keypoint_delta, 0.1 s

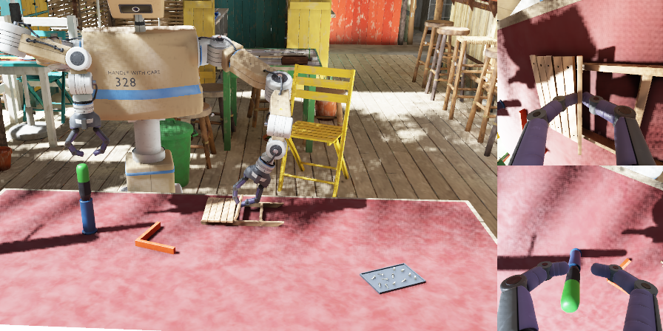R -503 604 1576, 0 100 -1, 98 0 20, 28, tips 0 -22 130, 0 22 130. L -24 793 1635, -50 86 3, 86 50 -5, 0, tips 0 8 143, 0 -9 143. Base. Camera 828, 0 37 93, 100 0 0

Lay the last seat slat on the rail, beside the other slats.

R500500500t500500500i500501500 L499502500497498500505503500t500501500i500499500
